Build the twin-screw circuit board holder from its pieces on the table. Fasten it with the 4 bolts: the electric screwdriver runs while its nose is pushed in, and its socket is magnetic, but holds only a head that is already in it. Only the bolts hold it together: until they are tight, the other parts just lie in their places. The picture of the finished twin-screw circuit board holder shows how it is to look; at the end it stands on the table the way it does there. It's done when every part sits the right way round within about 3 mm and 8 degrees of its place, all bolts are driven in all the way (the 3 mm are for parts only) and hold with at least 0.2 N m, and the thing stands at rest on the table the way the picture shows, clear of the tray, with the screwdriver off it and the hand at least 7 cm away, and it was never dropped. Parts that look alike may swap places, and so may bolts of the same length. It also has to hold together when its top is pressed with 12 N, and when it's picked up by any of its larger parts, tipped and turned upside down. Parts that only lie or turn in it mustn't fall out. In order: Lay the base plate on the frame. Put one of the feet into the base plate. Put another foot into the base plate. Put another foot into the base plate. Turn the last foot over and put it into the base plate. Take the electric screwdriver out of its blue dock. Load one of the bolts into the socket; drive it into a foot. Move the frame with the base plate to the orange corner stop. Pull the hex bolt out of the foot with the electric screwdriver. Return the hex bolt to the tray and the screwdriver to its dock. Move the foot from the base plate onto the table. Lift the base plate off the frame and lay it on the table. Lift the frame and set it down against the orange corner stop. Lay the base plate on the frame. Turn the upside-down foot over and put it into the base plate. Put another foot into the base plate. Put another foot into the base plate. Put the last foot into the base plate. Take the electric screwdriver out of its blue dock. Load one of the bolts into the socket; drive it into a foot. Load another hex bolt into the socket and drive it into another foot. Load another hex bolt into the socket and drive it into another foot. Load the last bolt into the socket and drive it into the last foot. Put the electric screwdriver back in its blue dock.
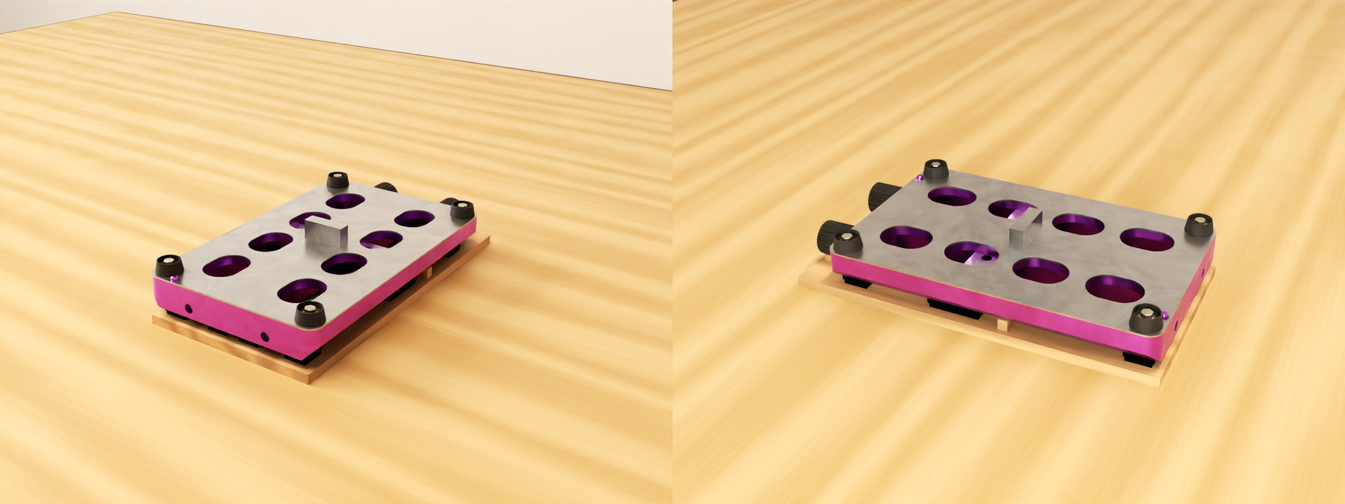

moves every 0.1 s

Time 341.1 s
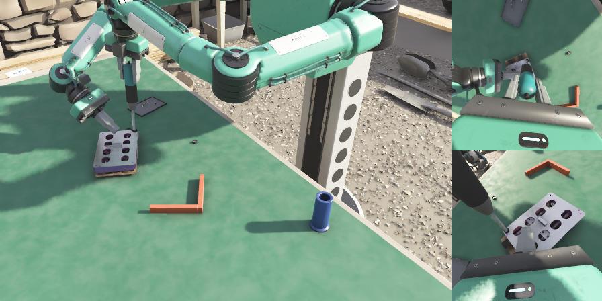C537 R419676513571561466457500410000e423604606 L432638522494600505591507459033e506605463

hold
hold
hold
hold
hold
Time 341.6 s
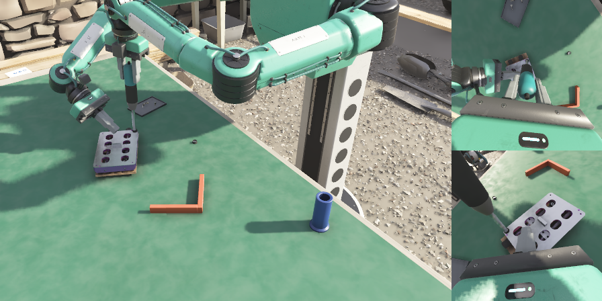C537 R419676513571561466457500410000e423604606 L432638522495600505591507459033e506605462

hold
hold
hold
hold
hold
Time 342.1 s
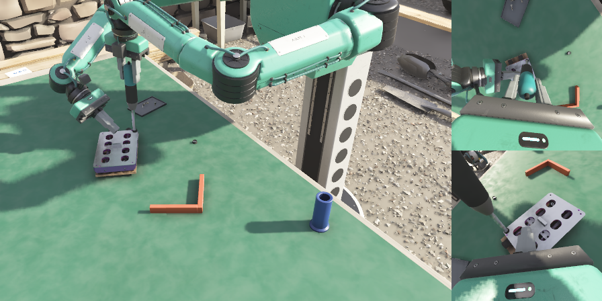C537 R419676513571561466457500410000e423604606 L432638522495600505591507459033e506605463

hold
hold
R502500499
R502502498
R501503498
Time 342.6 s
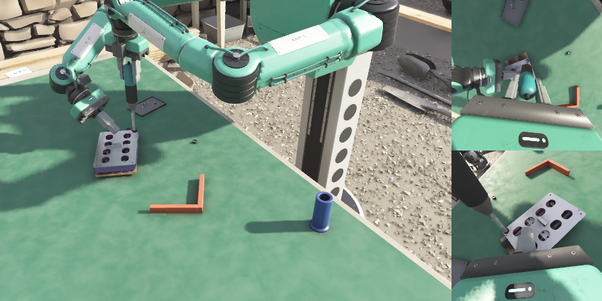C537 R419676512571561466457500410000e423605605 L432638522495600505591507459033e506604463

R501504499
R501504499
R501504499
R501503499
R502504500
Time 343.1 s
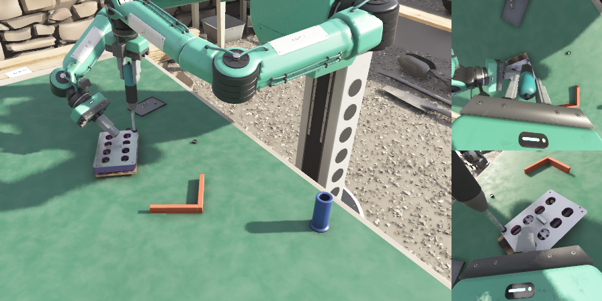C537 R419679512571561466457500410000e423607604 L432638522494600505591507459033e506605462

R502504500
R501504500
R501504500
R502504500
R502499500 L501498499500500500500
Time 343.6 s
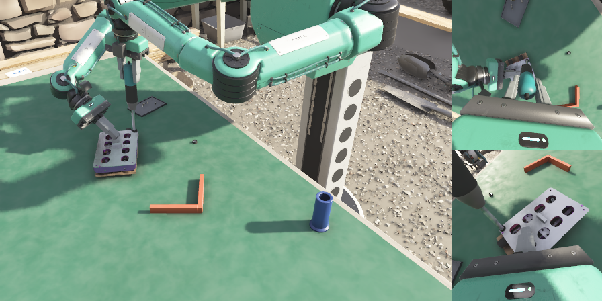C537 R419681512571561465457500410000e423608604 L432638522494600505591507459033e506605463

L501498499
hold
hold
hold
R501499500
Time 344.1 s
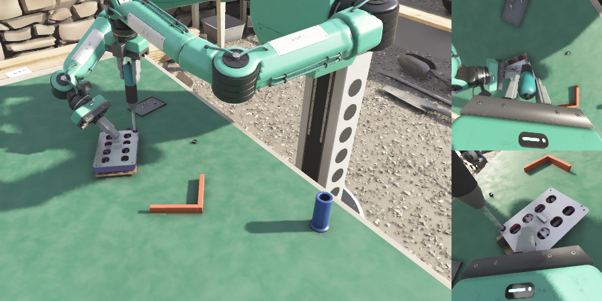C537 R419681512571561466457500410000e423608604 L432638522495600505591507459033e506605463

hold
hold
hold
hold
hold
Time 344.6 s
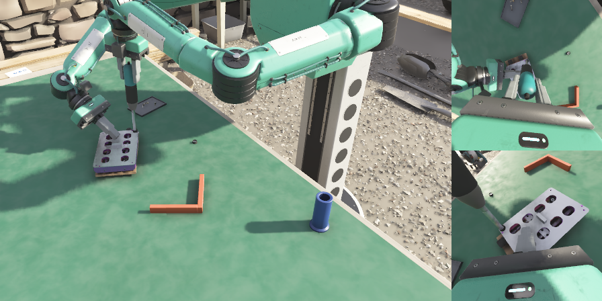C537 R419681512571561466457500410000e423608604 L432638522495600506591506459033e506605463

hold
hold
hold
hold
hold
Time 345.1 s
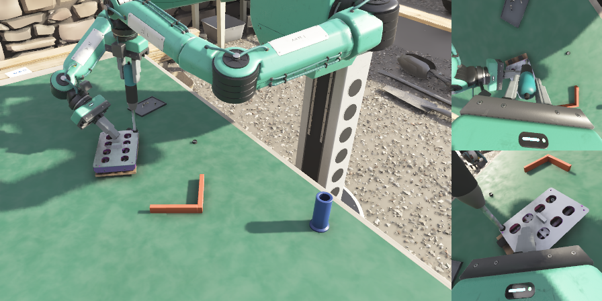C537 R419681512571561466457500410000e423608604 L432638522495600505591506459033e506604463

hold
hold
hold
hold
R502500500
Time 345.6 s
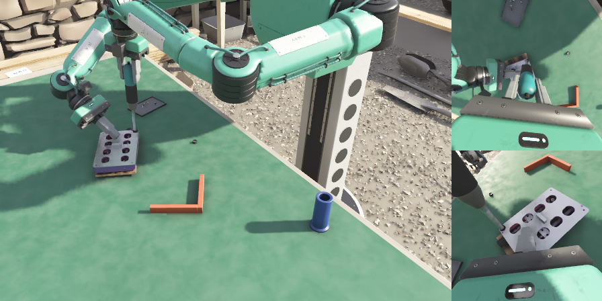C537 R419681512571561466457500410000e423608604 L432638522496600505591506459032e506604463

R502502500
R502503501
R501504501
hold
L500500500
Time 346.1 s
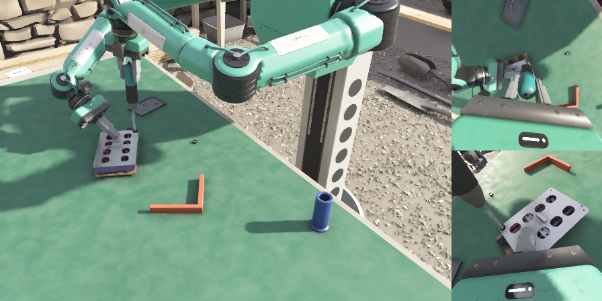C537 R419681512571561465457500410000e423608604 L432638522495600505591506459033e506604463

R502504500
hold
L500499499
hold
hold
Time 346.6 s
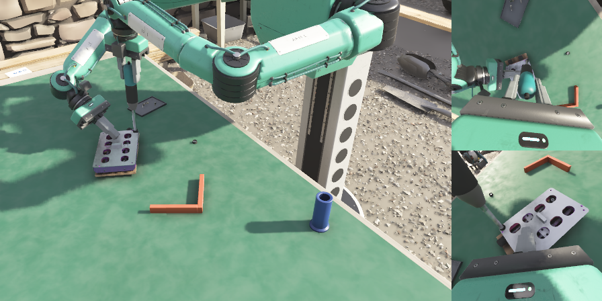C537 R419681512571561465457500410000e423608604 L432638522496600505591506459032e506604463

L501500500
hold
L500499500499500501500
L499499501499500500500
L496497500499500499500
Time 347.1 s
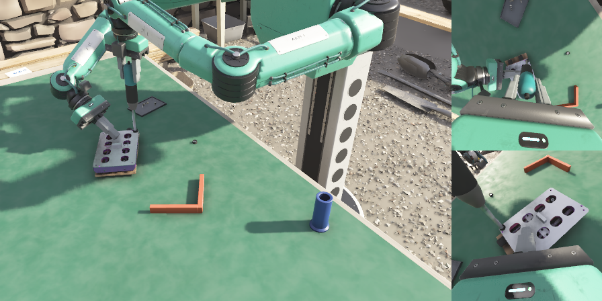C537 R419681512571561465457500410000e423608604 L432638522496600505591506459033e506604464

L495496497501500498500
L497497494503500499500
L502497493503500502500
L506497495502500505500
L508497498500500506500
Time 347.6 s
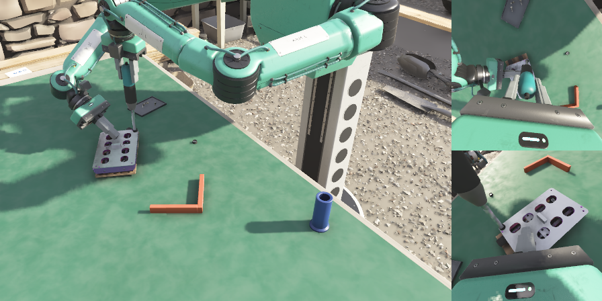C537 R419681512571561465457500410000e423608604 L432637520497600509591507459032e507605462

L508496502498500506500
L506496505496499506500
L502493506496499504500
L498492507496500501500
L495491505496500499500
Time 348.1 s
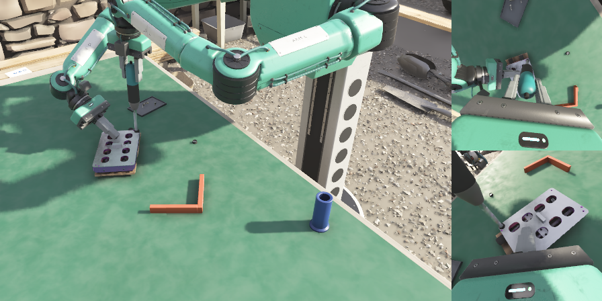C537 R419681512572561465457500410000e423608604 L433638523494600503591506459033e506604463

L494491503498500498500
L494492499502501498500
L496493495503501499500
L500494493504500501500
L504495493505500504500
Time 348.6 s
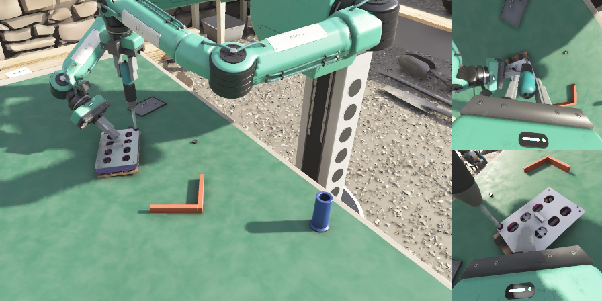C537 R419680512572561465457500410000e423608604 L431636521499600506591503459033e505603465

L507496495503500506500
L508495497501500507500
L507495501499499506500
L505495505496499506500
L501495508495500505500
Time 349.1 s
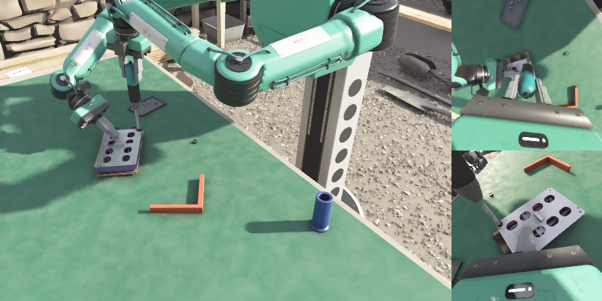C537 R419681512572561465457500410000e423608604 L434637521494600506591508459034e507605461

L497495508495500502500
L496494503499500501500
L496495496502500501500
L497495494503500501500
hold
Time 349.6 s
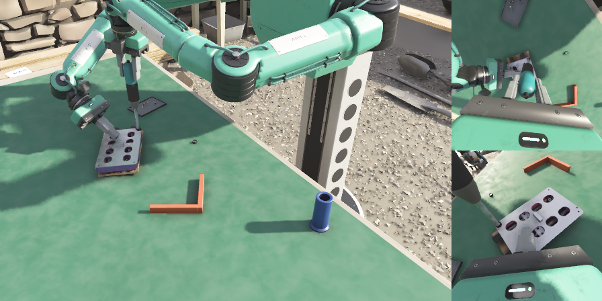C537 R419680512572561465456500410000e423608604 L432636522497600505591505459034e506604463

hold
hold
hold
hold
hold
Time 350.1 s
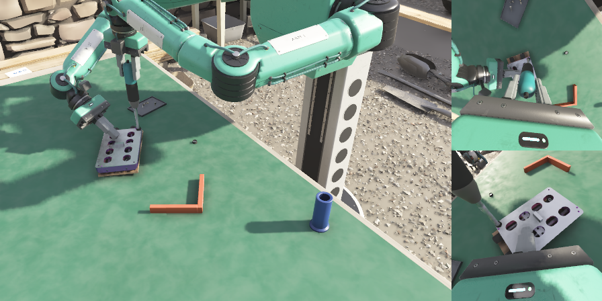C537 R419680512571561465456500410000e423608604 L432636522497600505591505459034e506604463

hold
hold
hold
hold
hold
